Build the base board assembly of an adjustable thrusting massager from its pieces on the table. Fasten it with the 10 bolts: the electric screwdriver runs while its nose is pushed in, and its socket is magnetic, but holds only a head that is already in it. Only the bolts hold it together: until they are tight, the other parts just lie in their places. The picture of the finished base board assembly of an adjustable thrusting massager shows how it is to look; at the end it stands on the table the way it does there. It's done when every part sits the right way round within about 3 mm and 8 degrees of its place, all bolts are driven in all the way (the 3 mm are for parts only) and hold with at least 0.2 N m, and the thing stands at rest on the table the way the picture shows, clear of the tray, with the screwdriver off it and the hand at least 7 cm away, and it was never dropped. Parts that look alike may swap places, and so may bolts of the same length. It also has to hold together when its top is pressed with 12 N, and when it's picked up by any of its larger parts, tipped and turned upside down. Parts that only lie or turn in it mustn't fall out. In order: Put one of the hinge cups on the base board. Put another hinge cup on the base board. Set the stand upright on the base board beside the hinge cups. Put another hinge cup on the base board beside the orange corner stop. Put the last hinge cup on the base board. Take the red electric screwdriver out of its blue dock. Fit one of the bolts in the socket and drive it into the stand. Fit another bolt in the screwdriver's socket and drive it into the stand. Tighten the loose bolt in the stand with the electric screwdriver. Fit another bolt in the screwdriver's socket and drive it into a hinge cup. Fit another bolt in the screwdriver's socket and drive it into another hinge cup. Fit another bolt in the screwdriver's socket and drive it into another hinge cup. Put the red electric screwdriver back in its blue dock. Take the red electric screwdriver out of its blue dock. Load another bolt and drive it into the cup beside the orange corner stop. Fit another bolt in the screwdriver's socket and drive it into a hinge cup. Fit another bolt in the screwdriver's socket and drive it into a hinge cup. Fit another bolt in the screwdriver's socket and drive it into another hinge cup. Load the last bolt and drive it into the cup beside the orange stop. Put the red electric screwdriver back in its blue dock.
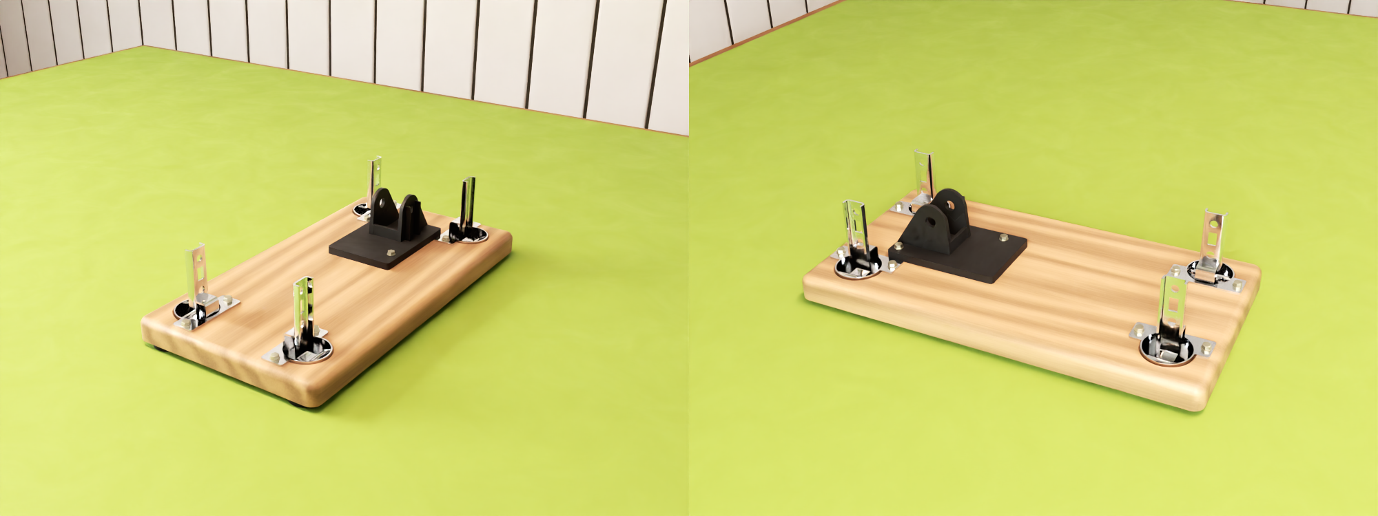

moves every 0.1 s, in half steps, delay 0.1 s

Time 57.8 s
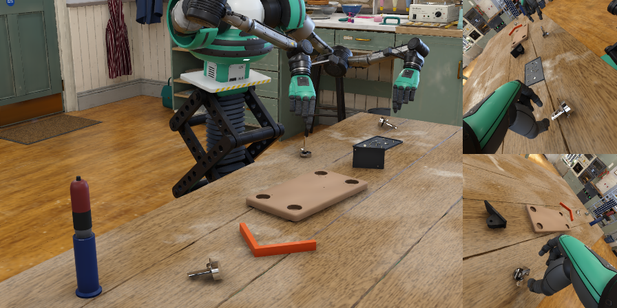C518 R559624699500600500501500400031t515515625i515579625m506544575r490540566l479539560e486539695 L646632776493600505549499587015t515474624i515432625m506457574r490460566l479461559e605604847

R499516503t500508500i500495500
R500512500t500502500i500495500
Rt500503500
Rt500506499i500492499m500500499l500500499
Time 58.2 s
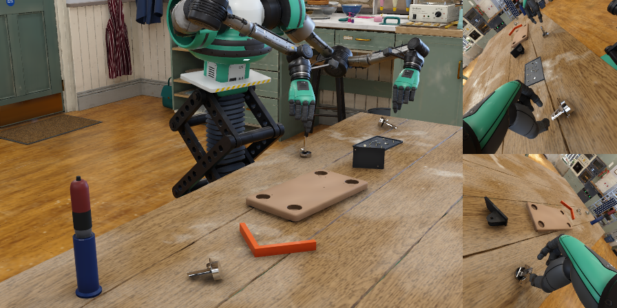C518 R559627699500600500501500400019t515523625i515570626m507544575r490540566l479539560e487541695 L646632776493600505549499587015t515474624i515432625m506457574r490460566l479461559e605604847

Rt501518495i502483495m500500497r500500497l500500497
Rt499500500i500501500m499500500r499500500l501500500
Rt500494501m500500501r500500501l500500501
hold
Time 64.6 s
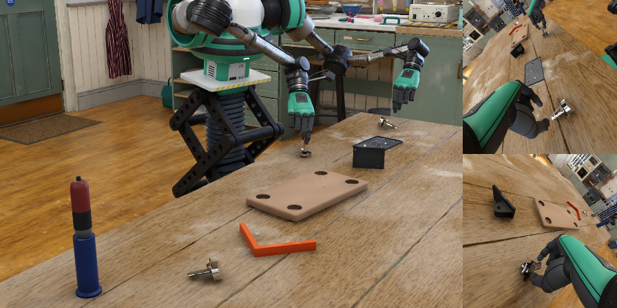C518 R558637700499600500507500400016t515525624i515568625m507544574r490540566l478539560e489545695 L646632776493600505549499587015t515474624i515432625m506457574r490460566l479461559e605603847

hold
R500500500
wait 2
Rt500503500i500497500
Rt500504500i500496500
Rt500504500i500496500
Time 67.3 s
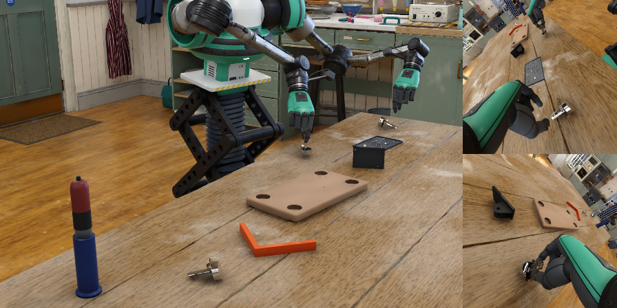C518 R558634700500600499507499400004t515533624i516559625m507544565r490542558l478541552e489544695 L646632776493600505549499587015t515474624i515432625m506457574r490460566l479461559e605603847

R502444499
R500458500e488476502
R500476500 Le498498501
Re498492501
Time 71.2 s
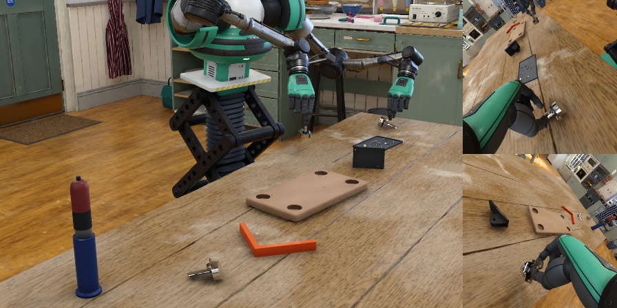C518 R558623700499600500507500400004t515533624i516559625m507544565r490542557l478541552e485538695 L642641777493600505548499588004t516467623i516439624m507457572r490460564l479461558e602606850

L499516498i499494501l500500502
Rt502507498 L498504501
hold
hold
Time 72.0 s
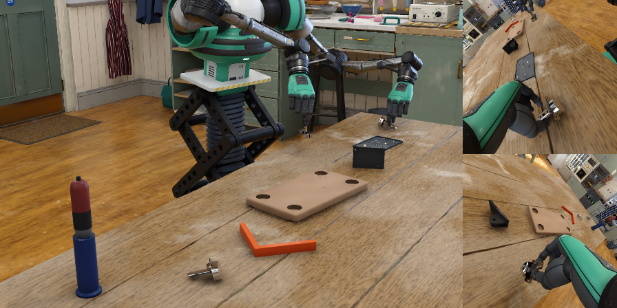C518 R558623700499600500507500400004t516533624i516559625m507544565r490542557l478541552e485538695 L642644777493600505548499588014t515474624i515433625m507457574r490460566l479461560e601607850

L500510500
L500510500
L498508501
L498508501
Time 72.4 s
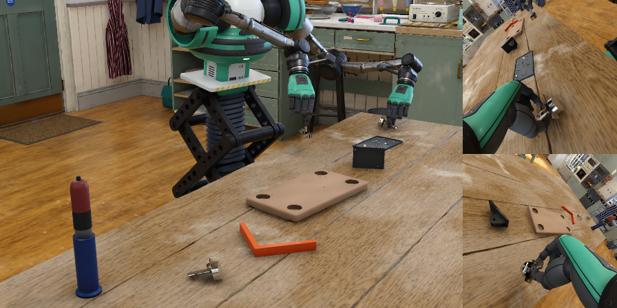C518 R558623700499600500507500400004t516533624i516559625m507544565r490542557l478541552e485538695 L642646777493600505548499588014t515474624i515433625m507457574r490460566l479461560e600607850

L498506501
L498506501
L498506501
L500500500
hold
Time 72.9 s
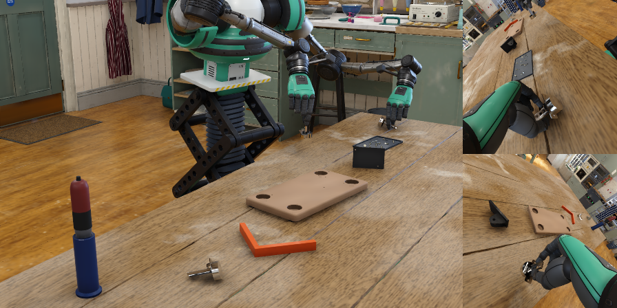C518 R558623700499600500507500400004t516533624i516559625m507544565r490542557l478541552e485538695 L642647777493600504548499588014t515474624i515433625m507457574r490460566l479461560e600608850

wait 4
Lt500499500
L499500503t500495500i500504500
hold
Lt500496500i500504500
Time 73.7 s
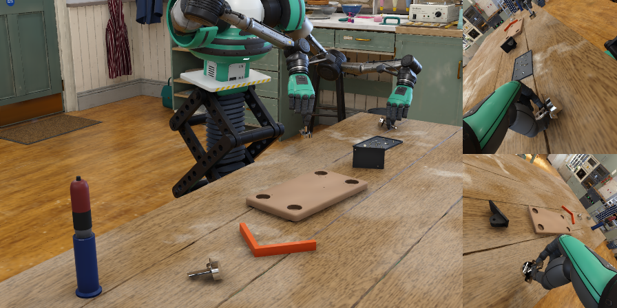C518 R558623700499600500507500400004t516533624i516559625m507544565r490542557l478541552e485538695 L642647777493600505548499588011t515471624i515434625m507457574r490460566l479461560e600608850

L500500500t500496500i501505500
hold
Lt500496500i501505500
Lt500501500i500502500
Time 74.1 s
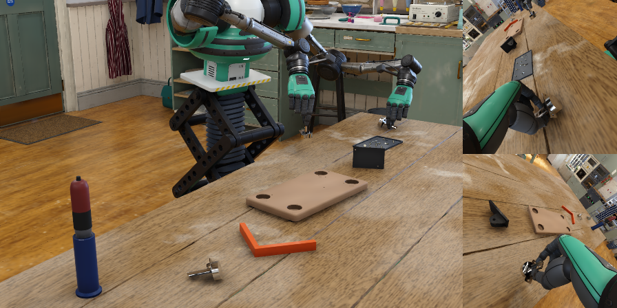C518 R558623700499600500507500400004t516533624i516559625m507544565r490542557l478541552e485538695 L642647777493600505548499588005t515467624i516438626m507457574r490460566l479461560e600608850

Lt500498499i500503499m500500499r500500499l500500499
Lm500500498r500499498l500500498
Lt500496499i500503499
Lm500500498r500500498
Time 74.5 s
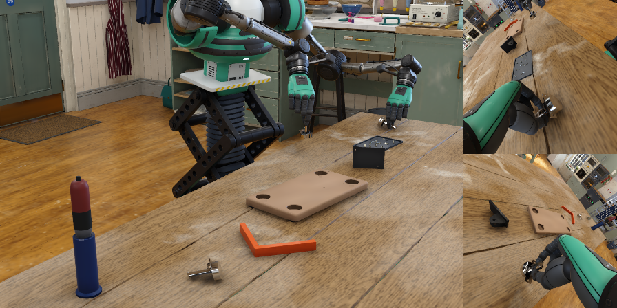C518 R558623700499600500507500400004t516533624i516559625m507544565r490542557l478541552e485538695 L642647777493600505548499588005t515467624i516439625m507456573r490459564l478461558e600608850

hold
Ll501499499
hold
Rt500506498
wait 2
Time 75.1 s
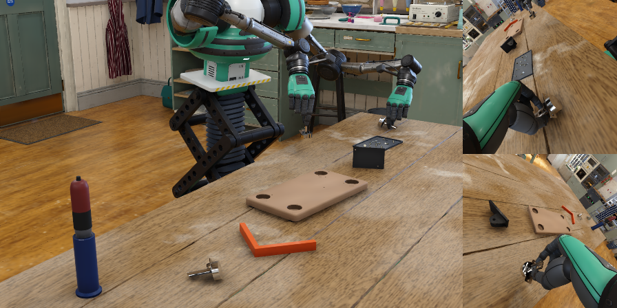C518 R558623700499600500507500400004t515533624i516559625m507544565r490542557l478541552e485538695 L642647777493600505548499588004t515467624i515439625m507456571r490460563l479460557e600608850

L498492501
L497482502499500498500
L493476504498500497500
L490476506498500497500
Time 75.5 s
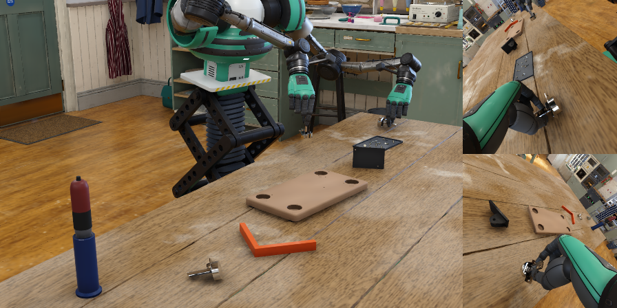C518 R558623700499600500507500400004t515533624i516559625m507544565r490542557l478541552e485538695 L641645777494600504548499588004t515467624i515439625m507456571r490460563l479460557e600607851

L484478509498500497500
L483478510
L481484511499500498500
L479486512498500497500
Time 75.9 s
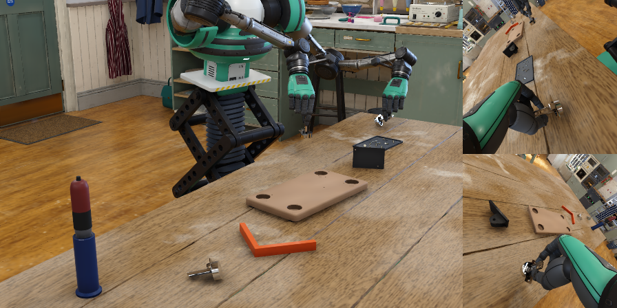C518 R558623700499600500507500400004t515533624i516559625m507544565r490542557l478541552e485538695 L638640779496600503548499588004t515467624i515439625m507456571r490460563l479460557e598608854

L479490512
L477494513497500499500
L476496514497500499500
L476498514499502498500
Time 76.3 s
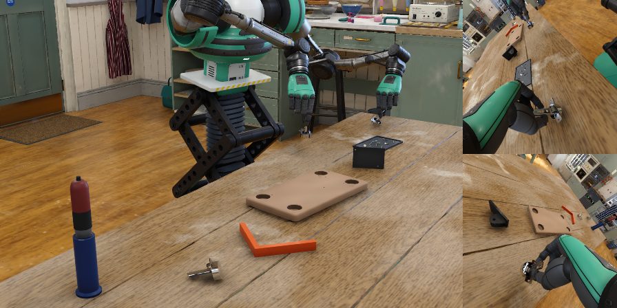C518 R558623700499600500507500400004t515533624i516559625m507544565r490542557l478541552e485538695 L634639782498600501548500588004t515467624i515439625m507456571r490460563l479460557e595608859

L477502513499502498500
L477504513498500497500
L484504509
hold
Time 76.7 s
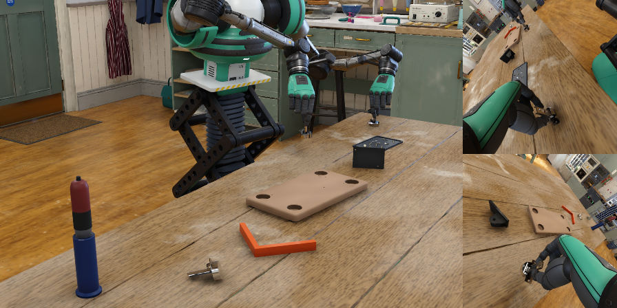C518 R558623700499600500507500400004t515533624i516559625m507544565r490542557l478541552e485538695 L629639784501600500548500588004t515467624i515439625m507456571r490460563l479460557e591609864

hold
hold
hold
hold
Lt501495499i501506499m500500499
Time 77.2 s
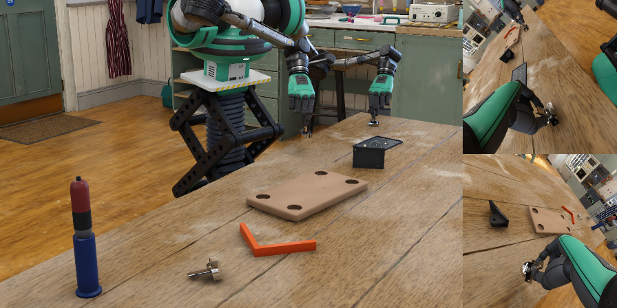C518 R558623700499600500507500400004t515533624i516559625m507544565r490542557l478541552e485538695 L629639784501600500548500588004t515467624i515439625m507456571r490460563l479460557e590610864

L500496500t500493498i501507498m500500497r500499498l500500498
L500494500
L500492500m500500497r500500497l500500498
L500486500t501493498m500500497r499499498l500499498
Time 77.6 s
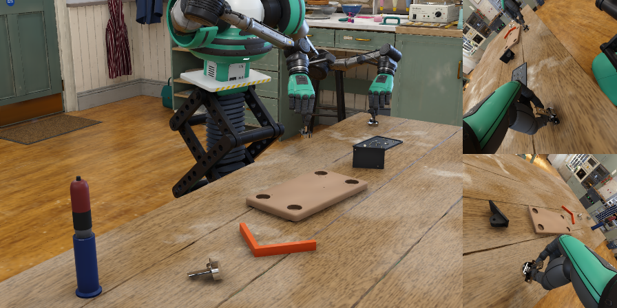C518 R558623700499600500507500400004t515533624i516559625m507544565r490542557l478541552e485538695 L629639784501600500548500588004t515466624i516440625m507456569r490459561l479460555e591609864

L499474498r499499498
L497462499
L498450501i501507498
L501446502
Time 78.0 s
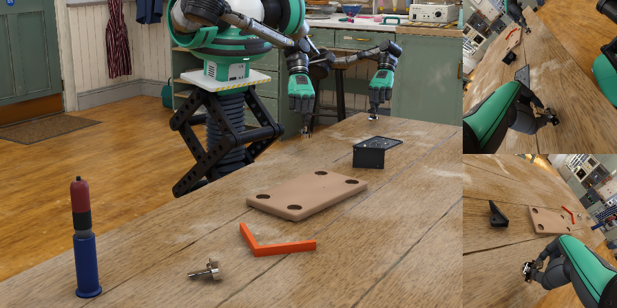C518 R558623700499600500507500400004t515533624i516559625m507544565r490542557l478541552e485538695 L629634784501600500548500588003t515466624i516440625m507456566r490458559l478459553e592608864

L503454501
L500468500l500500499
L498482501r500499499
hold
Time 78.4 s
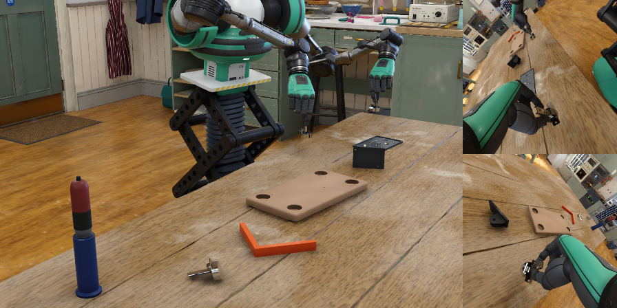C518 R558623700499600500507500400004t515533624i516559625m507544565r490542557l478541552e485538695 L629624784501600500548500588003t515466624i516440625m507456566r490458559l478459553e595606864

hold
L500500500
hold
hold
hold
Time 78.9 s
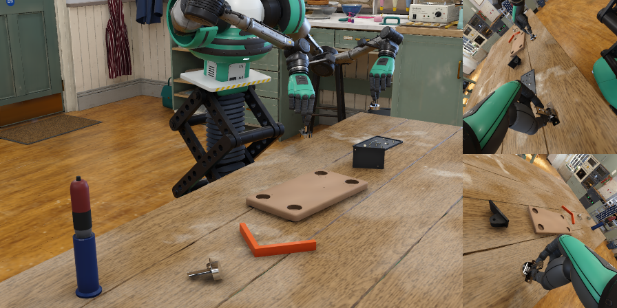C518 R558623700499600500507500400004t515533624i516559625m507544565r490542557l478541552e485538695 L629624784500600500548500588003t515466624i516440625m507456566r490458558l478459553e595606864

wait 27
R500498500 L500498500
R500486500 L500484500
R501472502 L500468500
R499466503 L500460500e517484502
R500468500 L500462500e522474510
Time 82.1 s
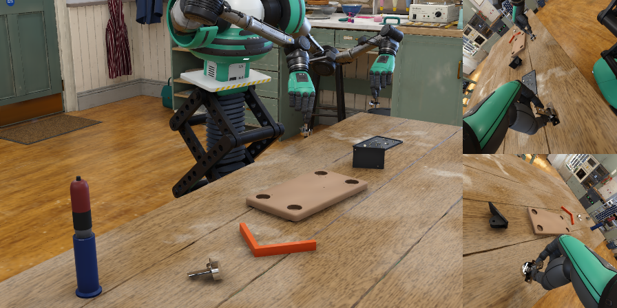C518 R558620700499600500507500400004t515533624i516559625m507544565r490542557l478541552e484537695 L629621784501600500548500588003t515466624i516440625m507456566r490458558l478459553e597605863

R499478498 L500476500
L498490501
R500498500
Rt501507499
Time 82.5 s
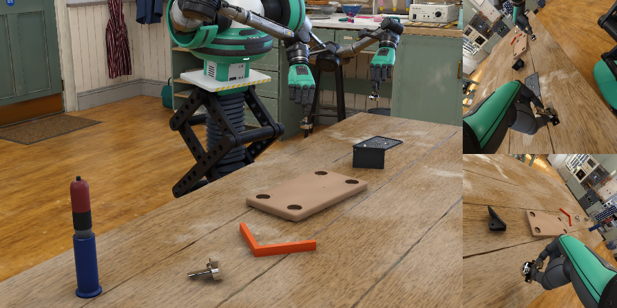C518 R558615700499600500507500400004t515533624i516559625m507544565r490542557l478541552e483535695 L629615784501600500548500588003t515466624i516440625m507456566r490458558l478459553e600602865

L500500500
hold
hold
B503497500
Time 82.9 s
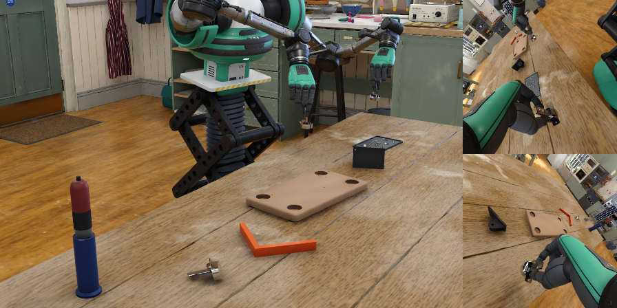C518 R558615700499600500507500400004t515533624i516559625m507544565r490542557l478541552e483535695 L629615784500600500548500588003t515466624i516440625m507456566r490458558l478459553e599602865

B508491500
B514483500
B520475500
B527468500
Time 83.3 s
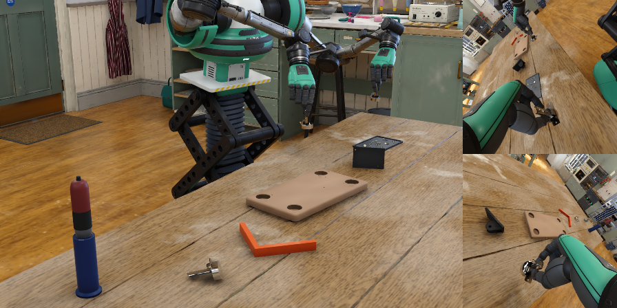C518 R558615696499600499507499400004t515533624i516559625m507544565r490542557l478541552e482535691 L628616780500600499548500588003t515466624i516440625m507456566r490458558l478459553e599602860

B532462500
B535458500
B538455500
B540453500
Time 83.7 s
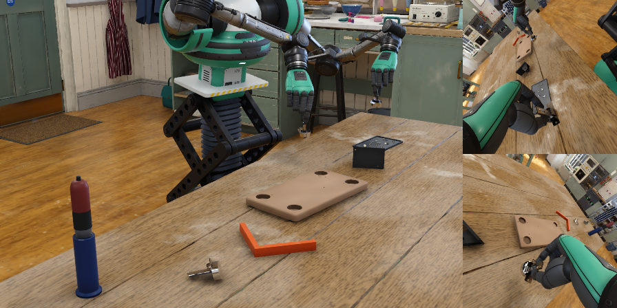C518 R554615675499600500507500400004t515533624i516559625m507544565r490542557l478541552e479535671 L625616760500600500548500588003t515466624i516440625m507456566r490458558l478459553e595602840

B540451500
B539452500
B538455500
B535459500
